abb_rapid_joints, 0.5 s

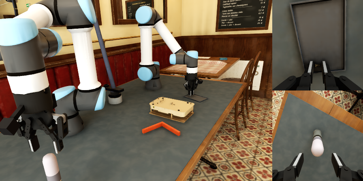R joints -51 3 104 107 90 12, 473 -719 994, -1 1 -100, -89 -45 1, 61. L joints -13 2 142 144 90 -38, 425 369 791, 0 0 -100, -41 -91 0, 18. Camera 913 -887 1257, -59 74 -32, 79 61 -6
T_ROB_R: MoveAbsJ [-51.3,2.8,104.0,106.7,89.8,12.0], vmax, fine, tool0;
T_ROB_R: g_MoveTo 60.8;
T_ROB_L: MoveAbsJ [-13.5,1.7,142.1,143.7,89.8,-37.6], vmax, fine, tool0;
T_ROB_L: g_MoveTo 18.3;

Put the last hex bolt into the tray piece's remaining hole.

T_ROB_R: g_MoveTo 61.3;
T_ROB_L: MoveAbsJ [-13.7,-0.7,141.1,140.5,89.8,-57.1], vmax, fine, tool0;
T_ROB_L: g_MoveTo 22.3;
